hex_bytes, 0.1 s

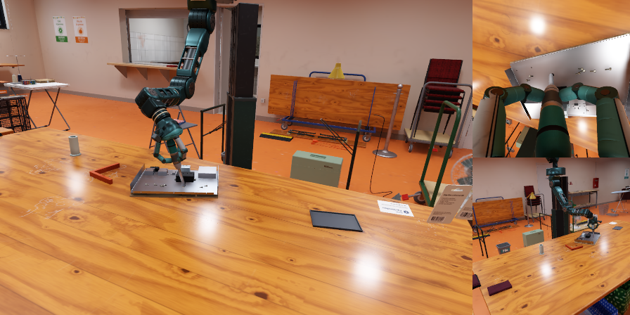R -197 379 994, 25 97 1, -72 18 67, 24, tips 0 -20 136, 19 11 136, -17 10 136. Base. Camera 494, 2 34 94, 100 -5 0

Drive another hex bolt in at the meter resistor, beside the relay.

7FC7FC8018017FE6BDF06800800800800800800800800800800800800
